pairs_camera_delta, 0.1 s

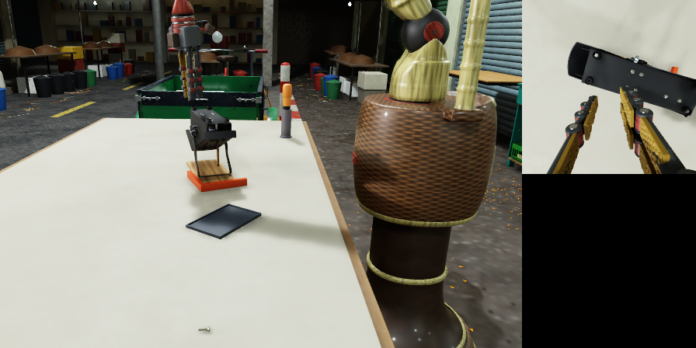R -202 -239 1237, 5 93 37, 64 25 -73, 35. Base. Camera 400, 1 -95 -31

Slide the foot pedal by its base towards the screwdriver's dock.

position x=+17 y=+5 z=-16 rotation rx=+3.3 ry=-17.5 rz=-9.0 grip=+40 | base forward=+0 left=+0 turn_left=+0.0
